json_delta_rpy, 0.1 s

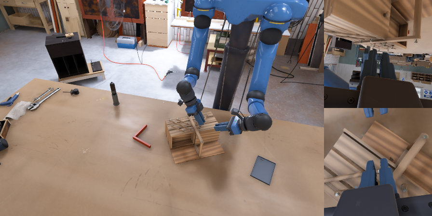R 603 91 173, -4 55 -84, 100 8 0, 10. L 608 185 190, 9 -80 -59, 100 8 5, 10. Base. Camera 1336 359 948, -60 -44 -67, -58 81 -1

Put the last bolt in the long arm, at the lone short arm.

{"right": {"position": {"x": 0.1, "y": 0.0, "z": 2.3}}, "left": {"position": {"x": 0.1, "y": 0.0, "z": 2.3}, "grip": 0.11}}
